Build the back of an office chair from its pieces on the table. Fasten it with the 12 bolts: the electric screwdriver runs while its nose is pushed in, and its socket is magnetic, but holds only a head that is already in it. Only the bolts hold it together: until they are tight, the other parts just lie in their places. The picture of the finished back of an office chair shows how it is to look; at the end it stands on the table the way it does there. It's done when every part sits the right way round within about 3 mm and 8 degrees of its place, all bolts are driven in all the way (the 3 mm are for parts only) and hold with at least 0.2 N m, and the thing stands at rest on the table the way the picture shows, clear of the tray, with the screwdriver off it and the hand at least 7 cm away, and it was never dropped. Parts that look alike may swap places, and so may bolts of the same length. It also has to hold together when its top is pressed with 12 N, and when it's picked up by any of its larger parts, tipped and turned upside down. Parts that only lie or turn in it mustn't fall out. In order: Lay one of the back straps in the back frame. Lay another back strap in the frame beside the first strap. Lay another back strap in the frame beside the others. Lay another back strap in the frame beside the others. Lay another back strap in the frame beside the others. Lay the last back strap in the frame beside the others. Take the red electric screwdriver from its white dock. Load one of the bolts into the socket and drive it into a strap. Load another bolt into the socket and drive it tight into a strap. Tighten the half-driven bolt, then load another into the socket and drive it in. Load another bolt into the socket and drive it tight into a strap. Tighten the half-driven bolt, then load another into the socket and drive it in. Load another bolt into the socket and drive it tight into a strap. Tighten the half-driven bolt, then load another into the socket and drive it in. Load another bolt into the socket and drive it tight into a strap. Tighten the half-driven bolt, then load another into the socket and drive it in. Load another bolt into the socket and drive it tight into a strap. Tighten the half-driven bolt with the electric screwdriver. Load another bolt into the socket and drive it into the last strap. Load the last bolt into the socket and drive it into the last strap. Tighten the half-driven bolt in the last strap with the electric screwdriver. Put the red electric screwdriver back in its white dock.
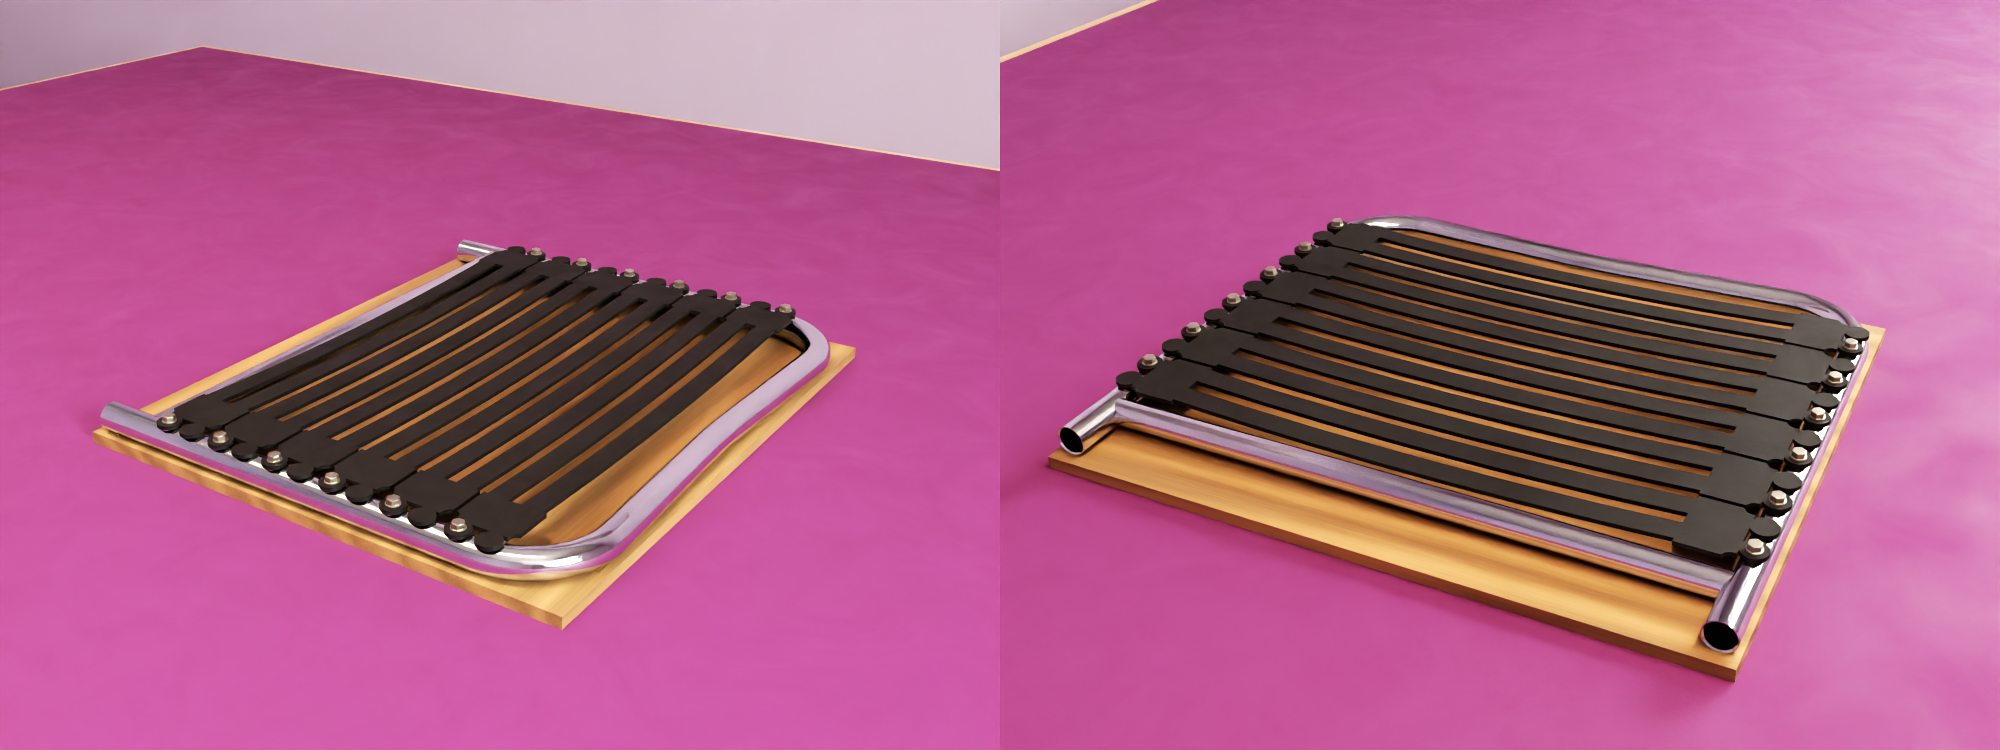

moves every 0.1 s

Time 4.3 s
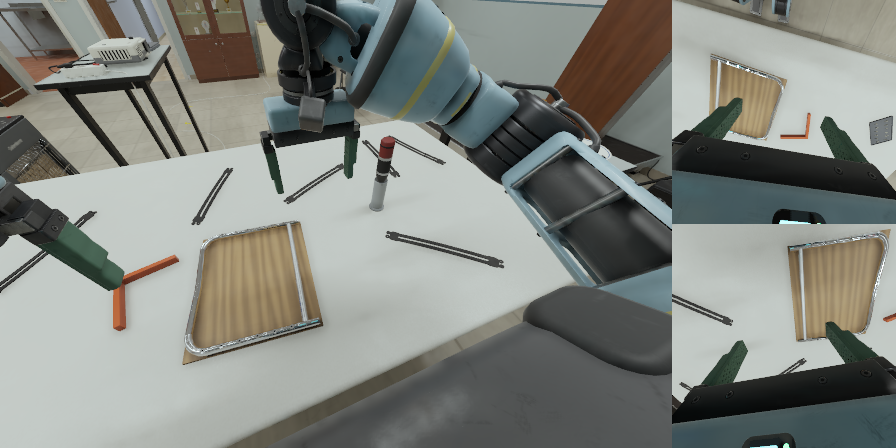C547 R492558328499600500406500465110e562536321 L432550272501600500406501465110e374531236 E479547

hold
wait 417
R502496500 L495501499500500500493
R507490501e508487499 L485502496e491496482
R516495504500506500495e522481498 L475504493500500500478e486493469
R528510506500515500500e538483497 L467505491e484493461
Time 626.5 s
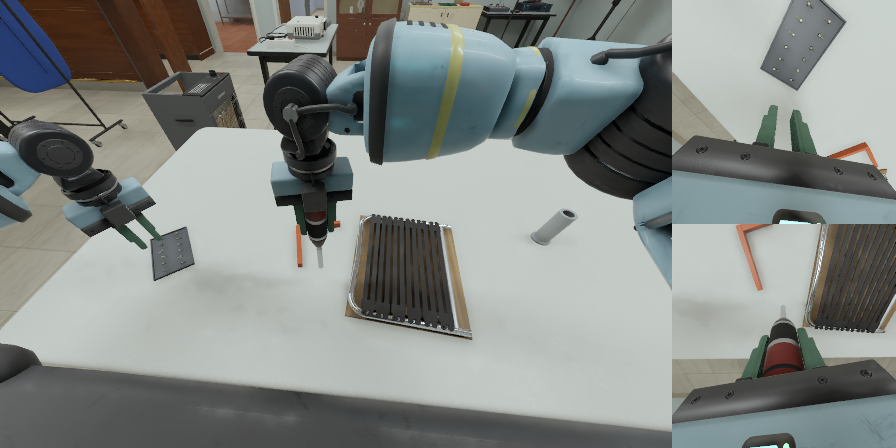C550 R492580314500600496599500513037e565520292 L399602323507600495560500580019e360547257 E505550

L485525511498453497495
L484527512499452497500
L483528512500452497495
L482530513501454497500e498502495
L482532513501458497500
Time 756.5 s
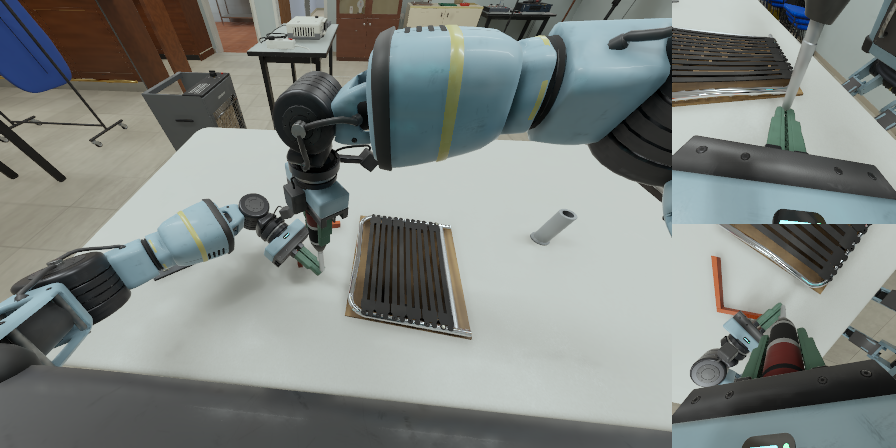C550 R492583314497600498554500416037e566515290 L492621315575540448443500418002e401583287 E505550

R500498500500501500500
hold
hold
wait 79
L500501500500500500514
L500501500500500500507
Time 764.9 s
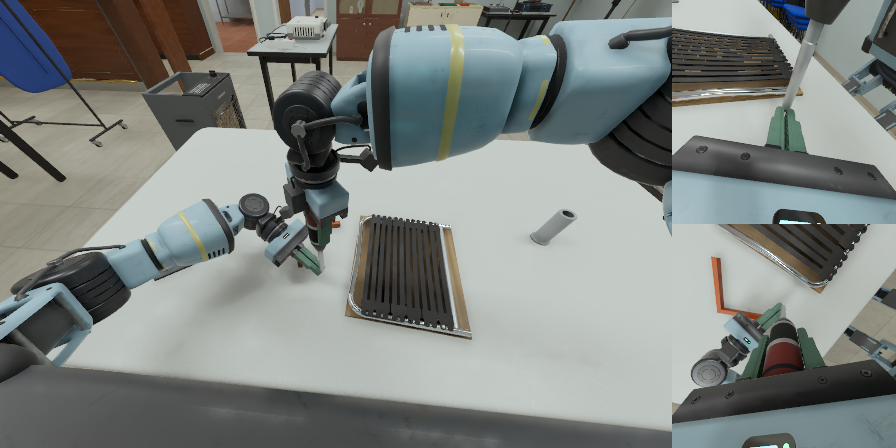C550 R492583314497600498553500415037e566515290 L492621315575540448443500418009e401583287 E505550

hold
R500499500
R500498500
R500493500
R502488499 L498500500
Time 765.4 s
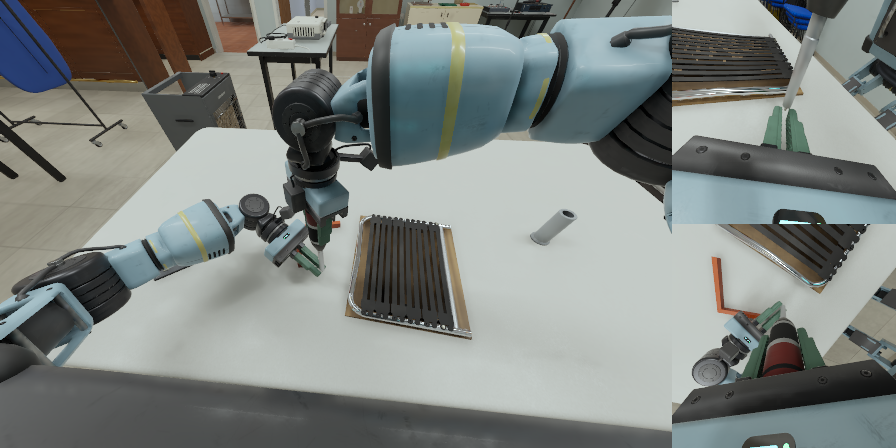C550 R492582314497600498553500415037e566515290 L492621315575540448443500418008e401583287 E505550

R509489495500499500500 L487499502
R519493490500498500500 L474499505
R530498485500495500500 L461499508e483491494
R538502481499491500500 L453499510
R543504479499488500500 L448498511
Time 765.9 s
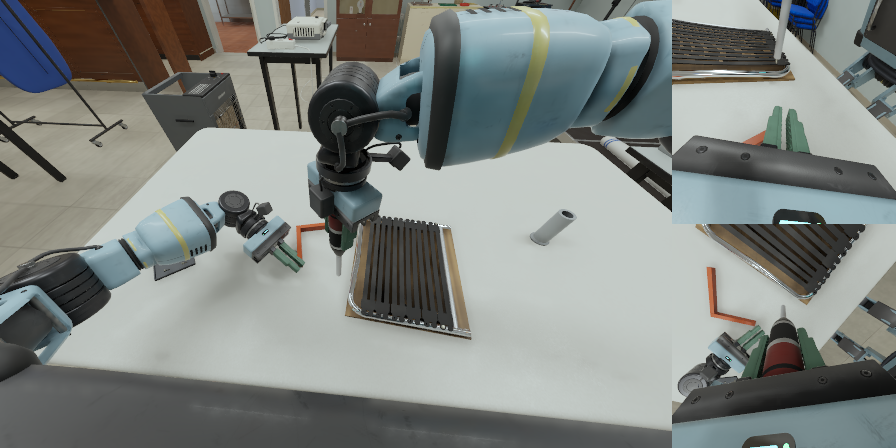C550 R504580308496600498559500420037e579512287 L477621318576540448443500418008e394581284 E505550

R544504478499486500500 L447499510501500501500
R544503478500485500500e543500484 L447500511503497505500
R544504478500484500500 L447501513505492509500
R544505478500484500500 L447503514508487515500
R545505478500484499500 L446504515510483522500e462472476
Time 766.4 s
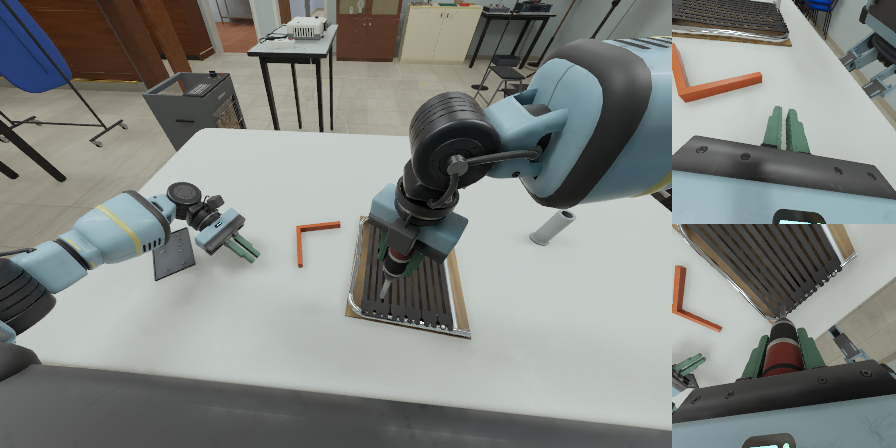C550 R528584296497600497580501439037e603515278 L448622325574554460453499412008e381574277 E505550

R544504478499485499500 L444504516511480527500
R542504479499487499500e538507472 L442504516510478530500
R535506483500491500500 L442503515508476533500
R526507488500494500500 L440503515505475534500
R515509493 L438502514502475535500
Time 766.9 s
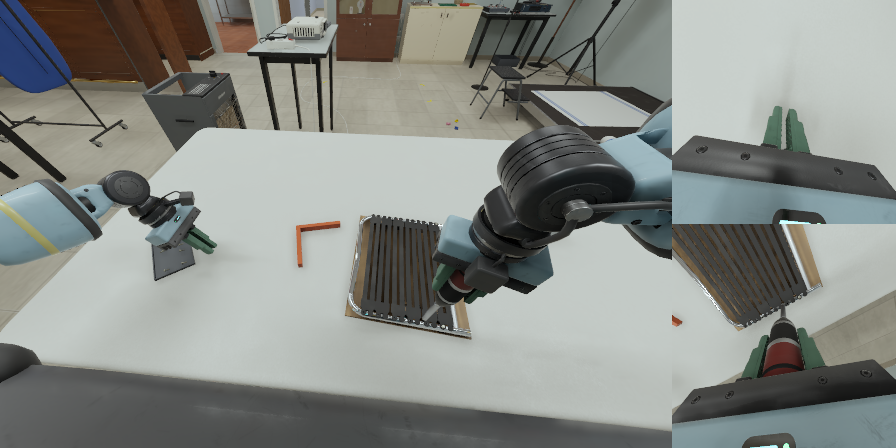C550 R548587286498600497590501457037e621519265 L417623334540591497494499400008e366559266 E505550

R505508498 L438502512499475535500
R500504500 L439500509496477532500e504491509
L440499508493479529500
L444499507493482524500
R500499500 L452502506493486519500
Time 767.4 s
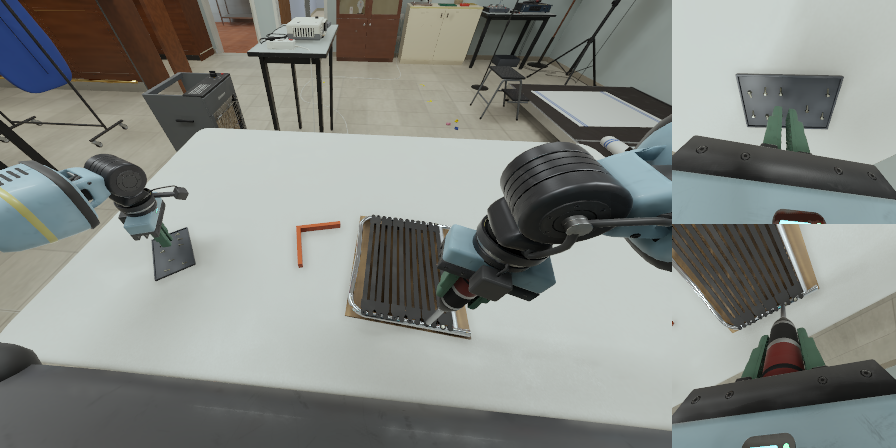C550 R549590286498600496591500458037e622521264 L384624339487599496534500406008e368555270 E505550

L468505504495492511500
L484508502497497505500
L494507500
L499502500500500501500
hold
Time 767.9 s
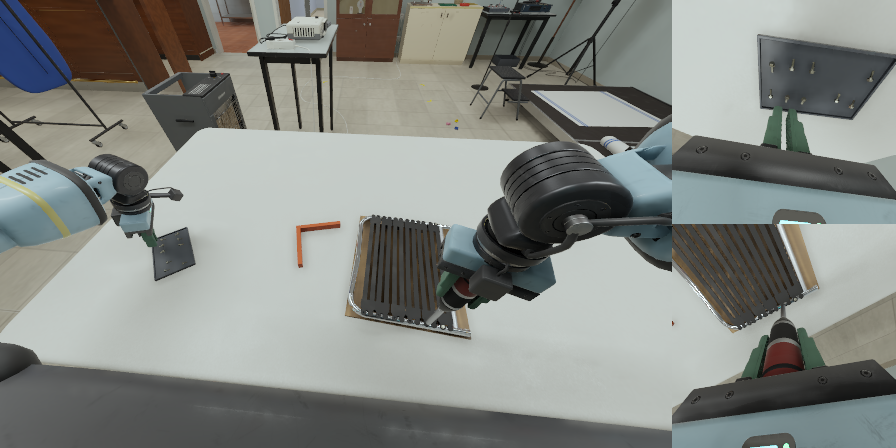C550 R549589286498600496591500458037e622521264 L375626340477597490541500409008e371557273 E505550

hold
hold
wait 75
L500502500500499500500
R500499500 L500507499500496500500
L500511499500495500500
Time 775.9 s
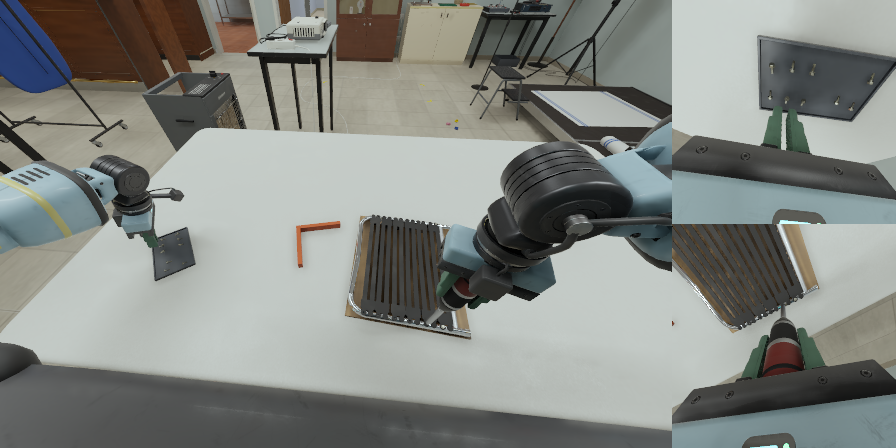C550 R549589286498600496591500458037e622521264 L375627340477597489544500410008e371557273 E505550

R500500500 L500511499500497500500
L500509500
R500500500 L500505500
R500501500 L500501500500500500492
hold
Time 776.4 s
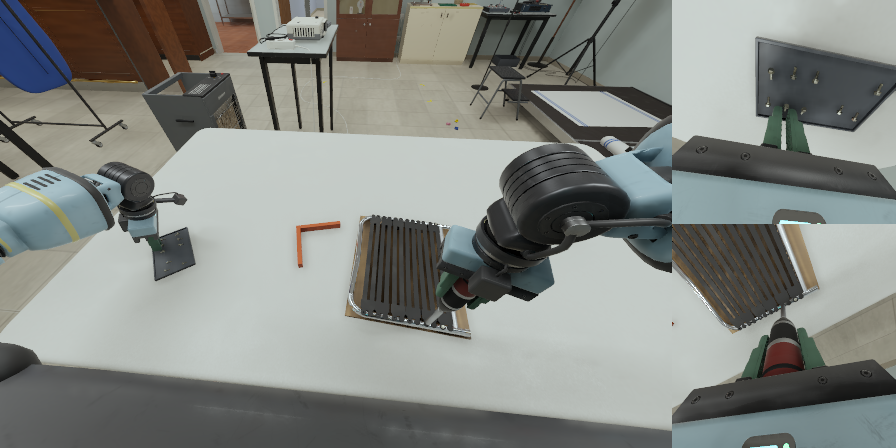C550 R549590286498600496591500458037e623521264 L375631340477597489546500411008e372559274 E505550

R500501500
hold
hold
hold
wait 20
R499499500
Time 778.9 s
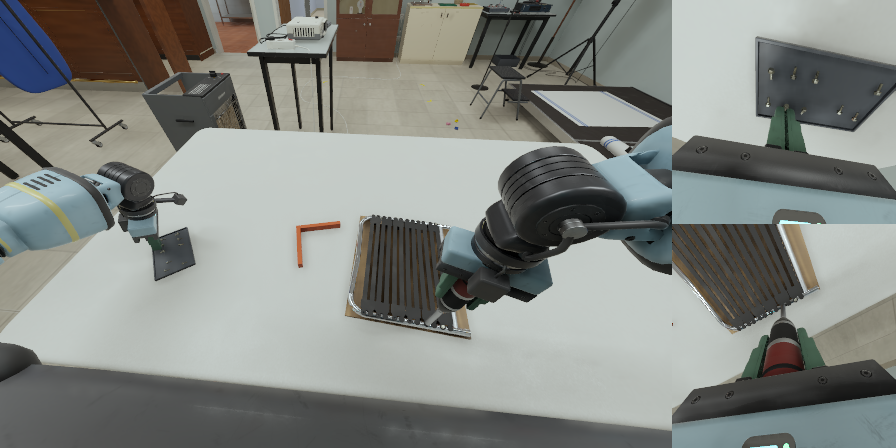C550 R549591286498600496591500458037e623521265 L375631340477597488546500411002e372559274 E505550

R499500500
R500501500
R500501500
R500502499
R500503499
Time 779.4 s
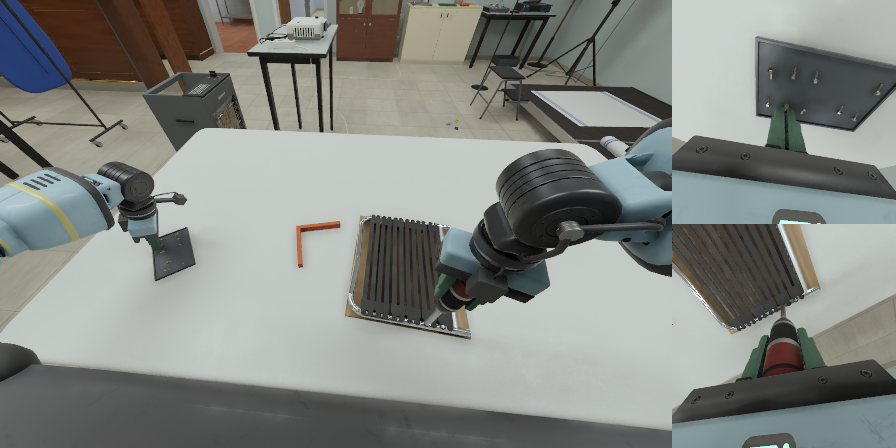C550 R549591286498600497591500458037e622522265 L375631340477597489546500411002e372559274 E505550

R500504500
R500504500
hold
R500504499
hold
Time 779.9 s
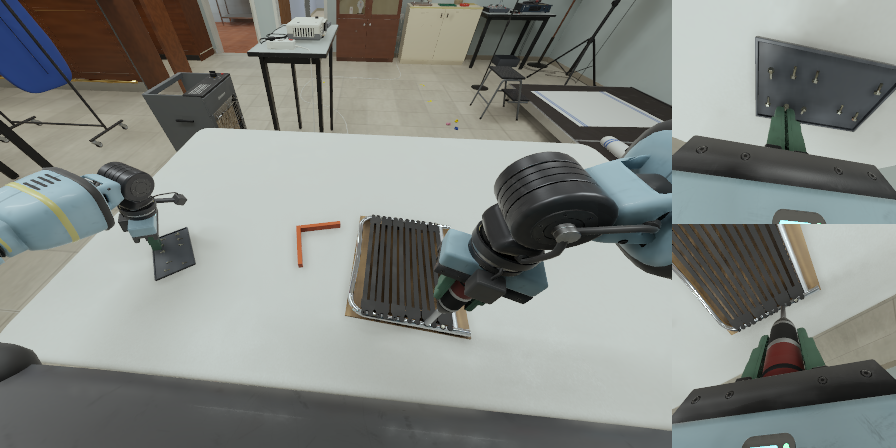C550 R549592286498600497591500457037e622522265 L375631340477597488546500411002e372559274 E505550

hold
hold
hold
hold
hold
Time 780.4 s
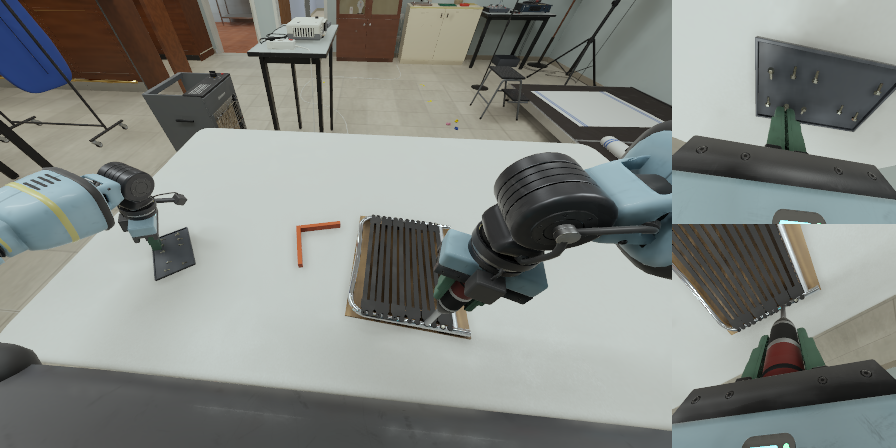C550 R549592286498600497591500458037e622522265 L375631340477597488546500411002e372559274 E505550

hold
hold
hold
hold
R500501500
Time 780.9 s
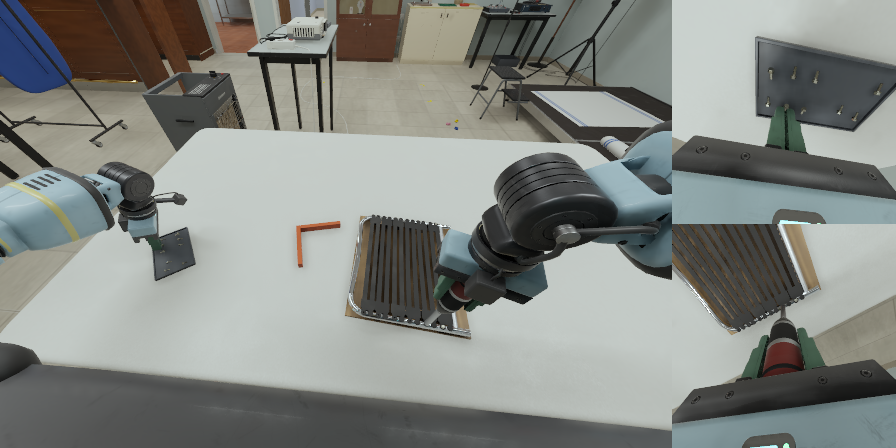C550 R549592286498600497591500458037e622522265 L375631340477597489546500411002e372559274 E505550

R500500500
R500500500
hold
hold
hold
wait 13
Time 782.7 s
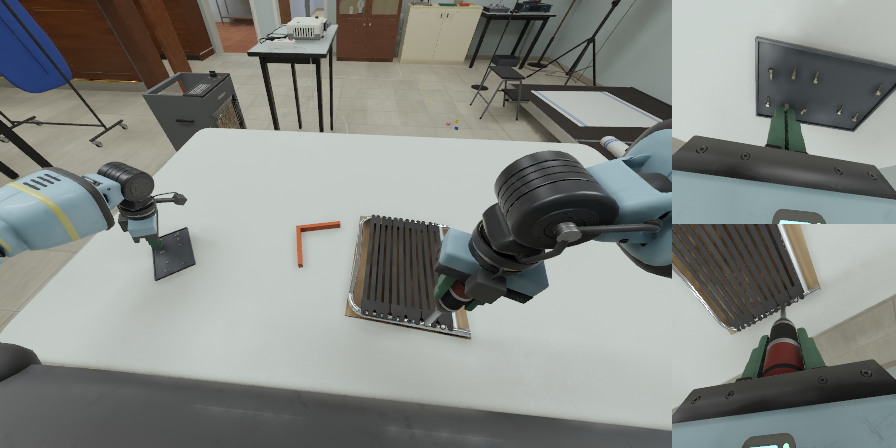C550 R549592286498600496591500458037e622522265 L375631340477597488546500411002e372559274 E505550

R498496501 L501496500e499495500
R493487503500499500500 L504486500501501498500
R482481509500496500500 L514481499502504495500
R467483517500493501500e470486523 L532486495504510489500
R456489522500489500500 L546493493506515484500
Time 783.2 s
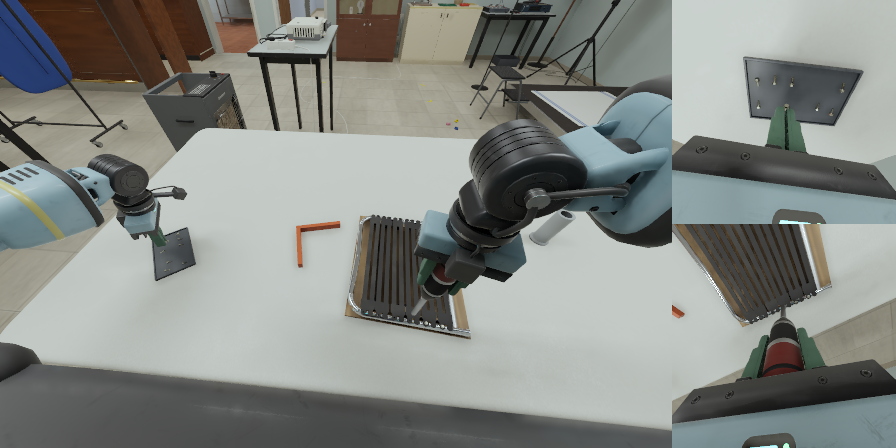C550 R539586291498600496594500465037e615519271 L385625339487599495537500407002e369556271 E505550

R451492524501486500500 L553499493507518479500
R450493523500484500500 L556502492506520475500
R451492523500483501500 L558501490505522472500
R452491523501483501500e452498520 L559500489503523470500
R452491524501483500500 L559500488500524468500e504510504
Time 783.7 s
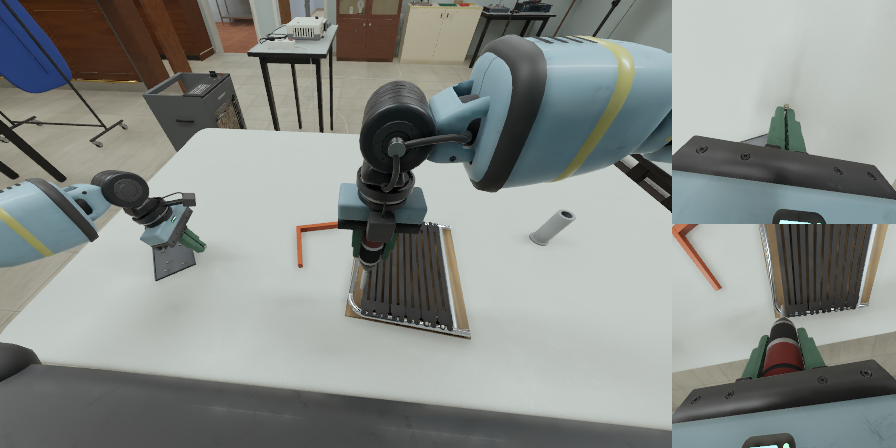C550 R513582304500600496600500494037e590517286 L415625334534594499498499400002e365558265 E505550

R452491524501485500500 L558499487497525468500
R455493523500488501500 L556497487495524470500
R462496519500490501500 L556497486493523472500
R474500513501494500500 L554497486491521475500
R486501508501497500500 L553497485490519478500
